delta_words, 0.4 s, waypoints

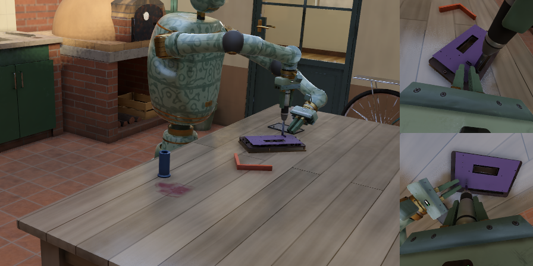R 392 518 2071, 0 100 0, -84 0 -54, 31. L 429 630 2070, -61 58 -54, -66 0 75, 12. Base. Camera 692, 1 30 95, 100 -5 0

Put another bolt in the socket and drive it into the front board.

R down 6 tipaway 0 close 10 L down 2 B500500500
